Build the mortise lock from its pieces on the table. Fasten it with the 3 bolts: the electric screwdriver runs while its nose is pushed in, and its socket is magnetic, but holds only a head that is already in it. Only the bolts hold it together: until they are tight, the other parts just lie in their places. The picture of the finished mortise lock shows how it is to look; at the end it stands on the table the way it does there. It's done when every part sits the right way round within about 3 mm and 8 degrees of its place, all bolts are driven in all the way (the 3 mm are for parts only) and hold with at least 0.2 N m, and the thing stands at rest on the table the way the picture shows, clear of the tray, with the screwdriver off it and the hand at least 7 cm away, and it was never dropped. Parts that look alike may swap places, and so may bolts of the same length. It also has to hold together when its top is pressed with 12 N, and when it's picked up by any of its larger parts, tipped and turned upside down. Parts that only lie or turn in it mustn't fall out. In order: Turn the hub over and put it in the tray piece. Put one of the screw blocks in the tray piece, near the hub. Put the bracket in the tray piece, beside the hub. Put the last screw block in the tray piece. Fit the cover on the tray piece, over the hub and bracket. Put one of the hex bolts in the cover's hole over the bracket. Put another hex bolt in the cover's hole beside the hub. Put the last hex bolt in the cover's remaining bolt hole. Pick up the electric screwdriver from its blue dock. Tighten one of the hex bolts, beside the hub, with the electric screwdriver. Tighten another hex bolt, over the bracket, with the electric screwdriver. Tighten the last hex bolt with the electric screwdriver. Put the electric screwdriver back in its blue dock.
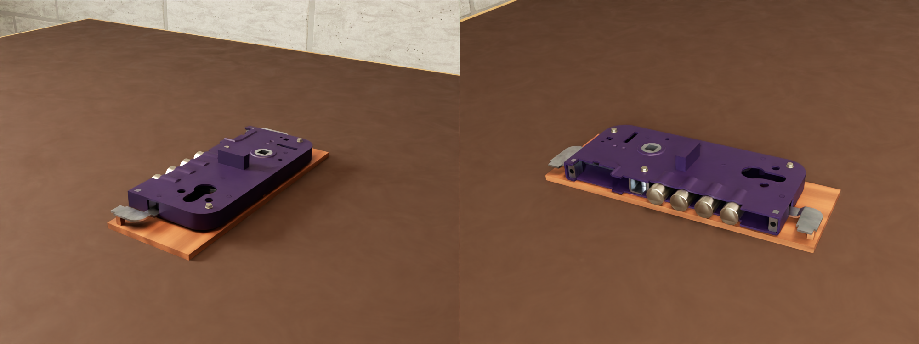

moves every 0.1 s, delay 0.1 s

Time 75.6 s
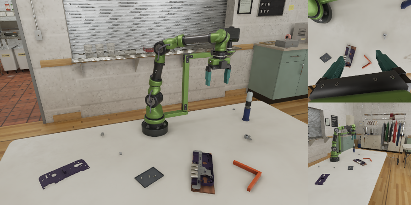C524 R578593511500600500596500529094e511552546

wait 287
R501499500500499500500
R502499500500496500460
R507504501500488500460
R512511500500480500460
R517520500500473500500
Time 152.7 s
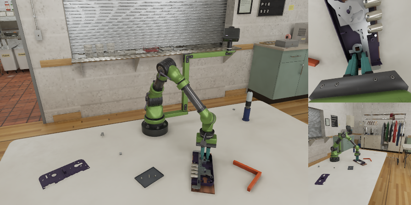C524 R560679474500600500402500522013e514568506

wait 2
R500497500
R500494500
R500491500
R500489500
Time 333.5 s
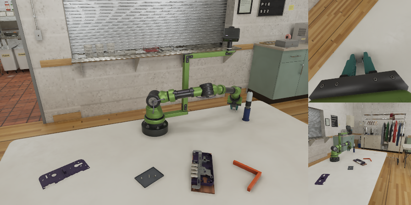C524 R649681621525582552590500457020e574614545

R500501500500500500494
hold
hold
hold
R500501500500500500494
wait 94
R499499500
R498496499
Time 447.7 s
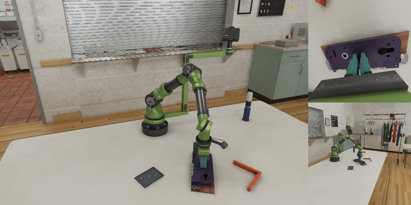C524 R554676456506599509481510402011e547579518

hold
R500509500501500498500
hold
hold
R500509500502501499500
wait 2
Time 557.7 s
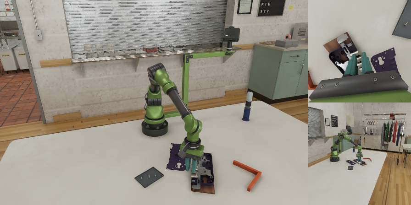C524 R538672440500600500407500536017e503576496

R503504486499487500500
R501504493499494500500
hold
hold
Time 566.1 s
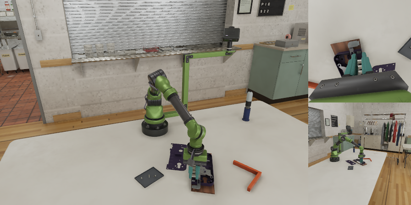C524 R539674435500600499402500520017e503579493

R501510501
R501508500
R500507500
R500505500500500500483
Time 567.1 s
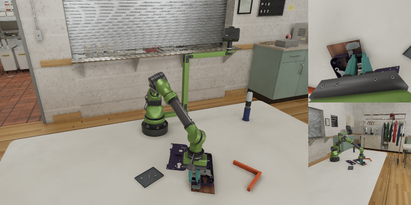C524 R540679435500600500402500520017e503581491

hold
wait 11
R499500499
R499500499499500500500
R499500498
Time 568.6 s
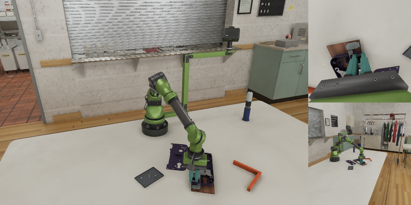C524 R540679435500600500402500520012e503581491

R499500498499500500500
hold
hold
R498501499499499499500
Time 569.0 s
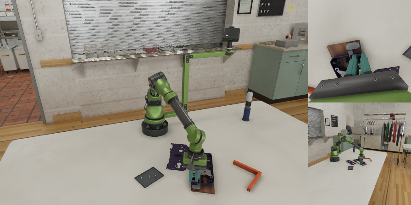C524 R540679435500600500402500520012e503581491

hold
hold
R499501499
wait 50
R500501499500500500514
R500501499500500500505
hold
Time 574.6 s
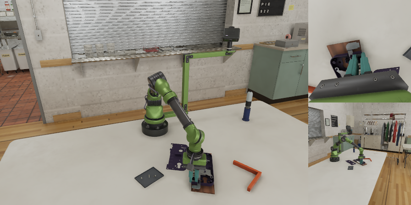C524 R540679435501600499402501519012e503581491

hold
hold
hold
hold
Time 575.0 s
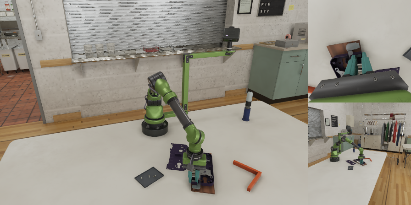C524 R539679435501600499402501519017e503581491

R500499500
R500496500
R500492500
R500490500
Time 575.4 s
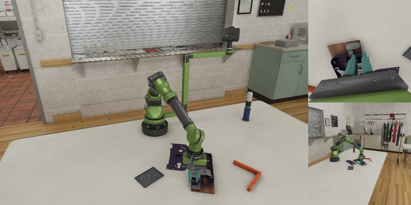C524 R540677435501600499402501519017e502580492

R500489500
R500489500
R500492500
hold
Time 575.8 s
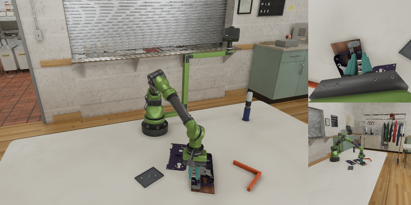C524 R540673435501600499402501519017e502578493

hold
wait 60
R500502500
R500506501
R500510501500500501500
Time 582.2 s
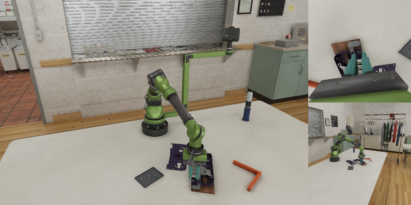C524 R540674435501600499402501519017e502579493

R500511500
R500509500
R500507500
R500505501501500500483
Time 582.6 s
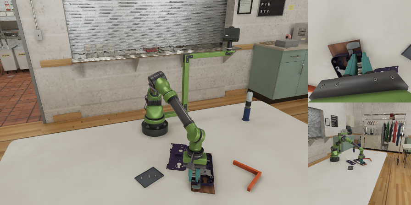C524 R540678435500600499402501519017e503580492

hold
R500501500500500500500
hold
hold
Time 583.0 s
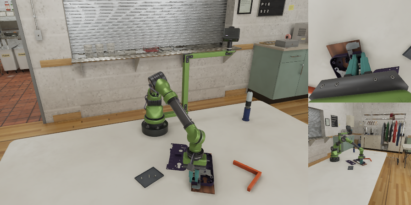C524 R539679435500600500402500519012e503581491

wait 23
R500500500
R499499500499499500500
hold
R500500499498501501500
R500501499497502501500
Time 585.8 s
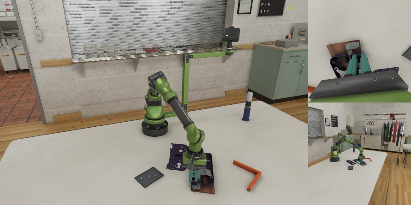C524 R539679435500600498402500519012e503580492

hold
hold
hold
R499501499501500500500
hold
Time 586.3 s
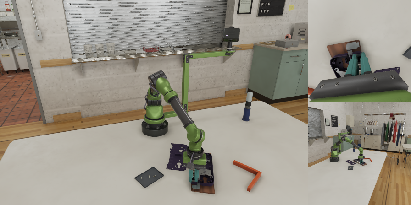C524 R539679435500600497402500519012e503580492

R499502499
R499502499500500501500
hold
hold
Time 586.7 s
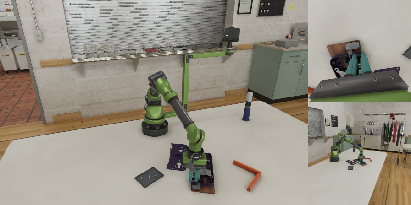C524 R539679435499600498402500519012e503580492

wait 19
R499502499500500500500
R499502499501499499500
R499502500502498498500
hold
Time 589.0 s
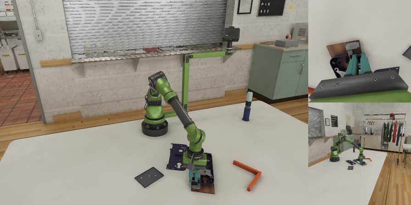C524 R539679435501600499402501518012e502581491

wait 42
R500502500
hold
hold
hold
hold
hold
hold
hold
R500502500500500500515
R500502500500500500505
hold
hold
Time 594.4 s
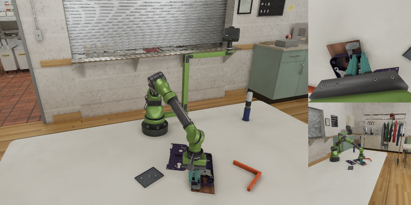C524 R539679435501600500402501518012e502581491

hold
hold
R500500500
R500497500
R500494500
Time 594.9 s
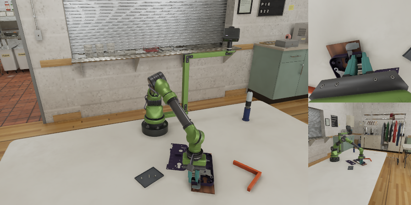C524 R539679435501600500402501518017e502581491

R500491500
R500489500
R500488500
R500491500
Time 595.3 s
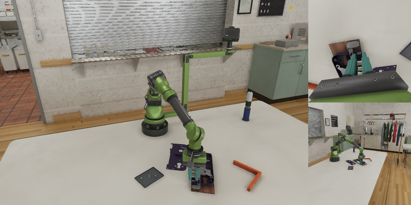C524 R539674435501600500402501518017e502579493

hold
R500499500
hold
hold
Re504499501
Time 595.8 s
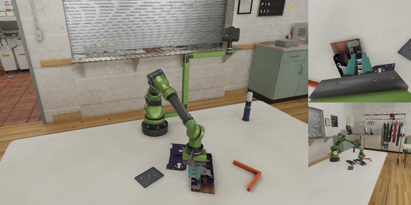C524 R539673435501600500402501518017e502579493

hold
hold
hold
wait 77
R500498501500501500500
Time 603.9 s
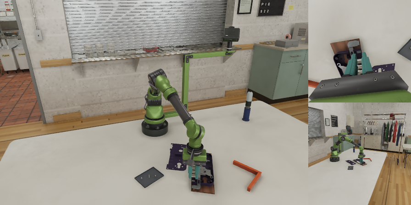C524 R539673435501600500402501518017e503578493

R500496503500503500523
R498495509500508500500
R496496516500515500500
R495498523500522500500
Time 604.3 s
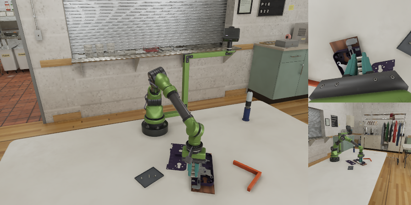C524 R539672438501600499404501526020e503576495

R494500528501526500500
R493500530501528500500
R493500531501529501500
R493501532501529501500
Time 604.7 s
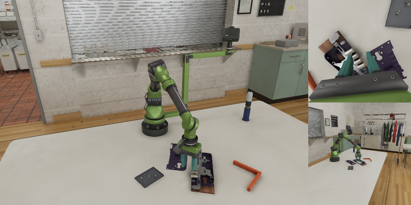C524 R535672452501600500425501566040e503567505

R493501531501529500500
R493501531500529500500
R493501531500529500500
R493501531501529500500
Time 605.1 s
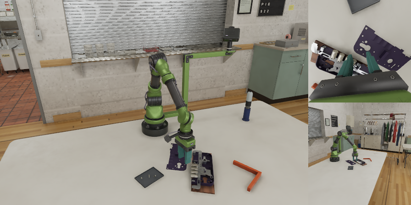C524 R532672465501600499460501592040e504561515

R492500531501529500500
R492501531501528501500
R493502530501527501500
R495505524501523500500
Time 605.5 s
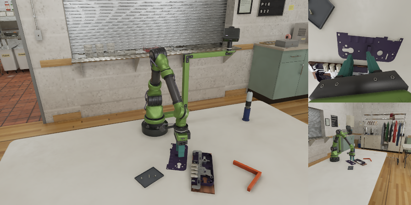C524 R529673479500600500502500600040e505556524

R497507518500517500500
R498508510500510500500
R500507504501504500500
R500505501
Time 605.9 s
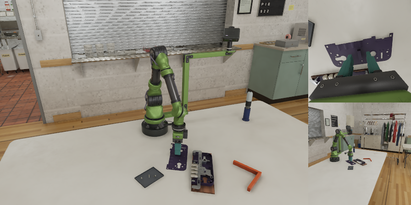C524 R528676484500600500519499598040e505556525

hold
hold
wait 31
R501503500
R501508499499500501500
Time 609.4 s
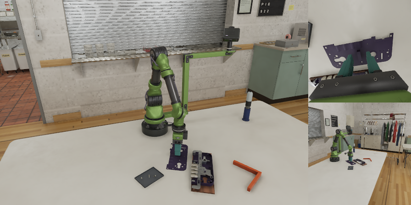C524 R528676484500600501519499598040e506557524

R501510498
R501509499
R501508499
R500506500500500500460
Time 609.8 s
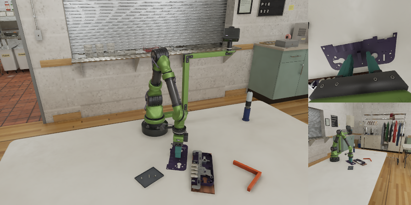C524 R528680483499600500519500598040e507558521

R500503500
hold
R500501500
hold
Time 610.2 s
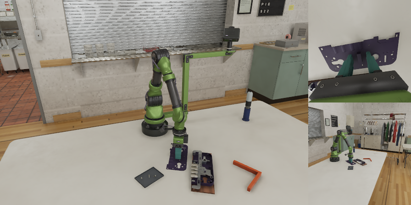C524 R528682483500600500519500598040e507559520

R500500500
hold
hold
hold
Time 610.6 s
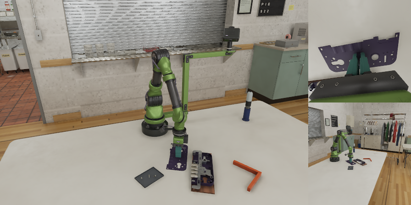C524 R528682483500600500519500598010e508559520

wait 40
R500497500
R500493500
R501487498
R504479495
R509478489
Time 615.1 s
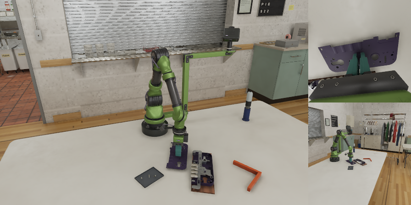C524 R529678483499600500519500598010e506557524

R517483480500500501500
R525490474500500502500
R530494469
R532496467500500501500
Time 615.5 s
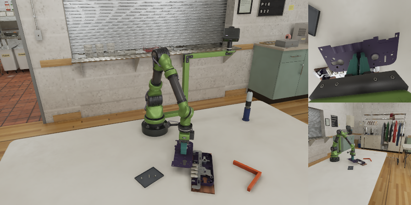C524 R537672474498600500519500598010e510560519

R532497466500500501500
R530498468500500501500
R525500473500500501500
R518503480
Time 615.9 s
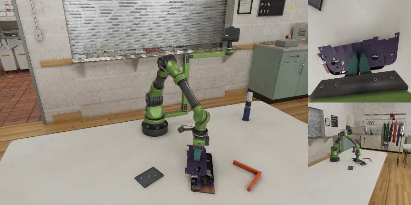C524 R549671461496600501519500598010e516565511

R509504488
R503502495
R501500499
hold
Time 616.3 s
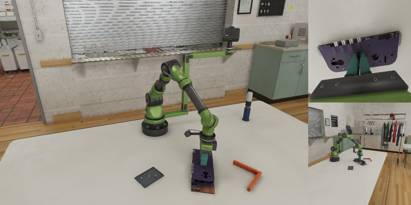C524 R554672455495600501519500598010e519570506

hold
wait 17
R500500500
R499503500
R499505500
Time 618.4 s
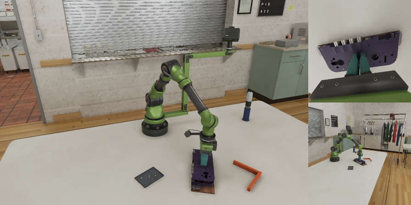C524 R554673455495600501519500598010e519570506

R499505500
R500504500
R500503500
hold
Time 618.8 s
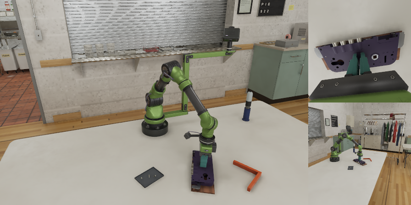C524 R554675455496600501519500598010e520571505

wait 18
R500500500
R500500500500500499500
R500501501
R500501501500501498500
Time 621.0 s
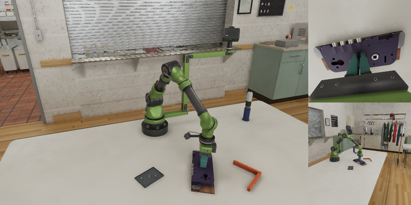C524 R554675455497600500519500598010e519571505

R500502501500501498500
R500503500501500498500
R500504501502500498500
R500505501502500498500
